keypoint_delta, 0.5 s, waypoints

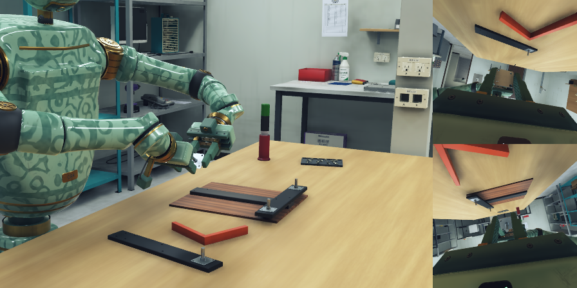R -68 340 1398, 35 52 78, -91 0 41, 26. L -43 335 1448, -36 49 -79, 91 0 -41, 37. Base. Camera 502, 0 20 98, 100 -2 0

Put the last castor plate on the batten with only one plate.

R513481523 L500500500466500515534500485 B500500500
